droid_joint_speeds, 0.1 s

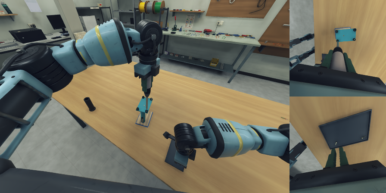R joints 92 35 -100 123 -110 94 24, 323 -163 53, -10 -22 -97, 91 -41 -1, 12. L joints 121 13 -83 78 -83 100 -54, 527 36 325, -1 0 -100, 87 -50 0, 32. Torso joints 443. Base. Camera 175 9 600, 72 8 -69, 11 -99 0

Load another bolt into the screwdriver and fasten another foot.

[-0.01, -0.09, -0.04, -0.07, 0.06, 0.13, 0.10, 0.89, 0.00, 0.00, 0.00, 0.00, 0.00, 0.00, 0.00, 0.80, 0.000, 0.000, 0.000, 0.00]
